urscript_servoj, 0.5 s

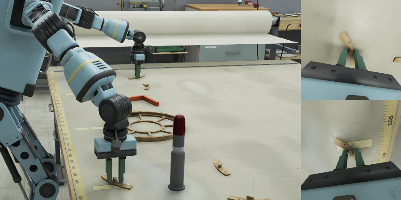R joints 96 86 -128 52 -52 51 -142, 237 -782 17, 0 0 -100, -100 -7 0, 22. L joints 86 40 -81 41 -97 72 2, 583 472 18, -1 0 -100, 2 -100 0, 23. Torso joints 458. Base. Camera 12 -2035 620, 24 93 -28, 97 -24 2
servoj([1.6763, 1.5037, -2.2383, 0.9131, -0.9159, 0.8830, -2.4718]) # right
rq_move(203) # right
servoj([1.4947, 0.7032, -1.4121, 0.7214, -1.6954, 1.2517, 0.0337]) # left
rq_move(203) # left
set_torso([0.458])
set_base([0.000, 0.000, 0.0000])

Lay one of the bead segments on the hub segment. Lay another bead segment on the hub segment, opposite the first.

servoj([1.6774, 1.5052, -2.2378, 0.9150, -0.9179, 0.8830, -2.4707]) # right
rq_move(254) # right
rq_move(255) # left
